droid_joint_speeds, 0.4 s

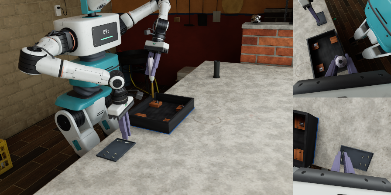R joints 93 62 -112 105 -87 66 37, 427 -292 45, -1 14 -99, 8 -99 -14, 12. L joints 127 48 -128 127 -56 49 136, 333 96 191, -9 -42 -90, -98 21 -1, 28. Torso joints 338. Base. Camera 1050 -1151 637, -48 80 -38, 87 49 -5

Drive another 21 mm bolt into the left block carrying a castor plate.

[-0.01, 0.00, 0.00, 0.00, 0.00, -0.01, 0.00, 0.90, -0.08, 0.03, 0.05, 0.01, -0.08, 0.02, 0.04, 1.00, 0.003, 0.000, 0.000, 0.000]
